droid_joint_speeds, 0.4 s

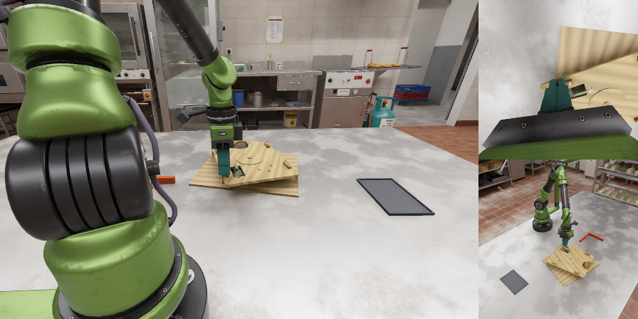R joints -22 23 -44 124 12 48 37, 318 -98 58, 0 0 -100, 100 3 0, 5. Camera -174 -122 314, 90 -2 -43, -3 -100 -1

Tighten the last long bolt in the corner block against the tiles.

[-0.08, 0.05, -0.10, -0.01, 0.09, 0.04, 0.41, 0.88]
